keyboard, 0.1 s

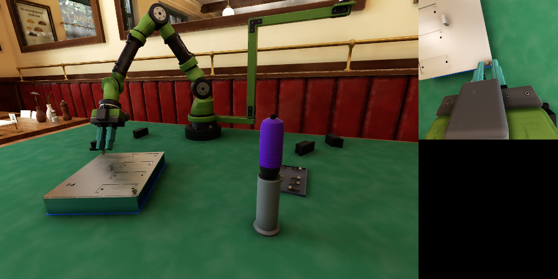R -351 219 635, -4 84 -54, -100 0 6, 19. Camera 283, -1 31 95, 100 4 0

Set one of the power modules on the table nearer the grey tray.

> a3 r8 w5 i1 e1
